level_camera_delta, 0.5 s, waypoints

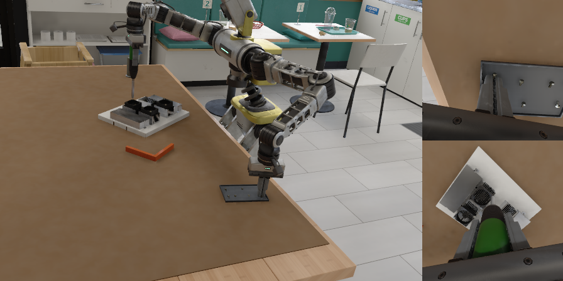R -262 571 1834, -1 100 0, -39 0 92, 37. L 253 803 1277, 0 100 0, -100 0 -4, 2. Base. Camera 818, 5 44 90, 99 -11 0

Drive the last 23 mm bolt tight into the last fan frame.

R500500500500500500463 L501486501500500500503 B500500500
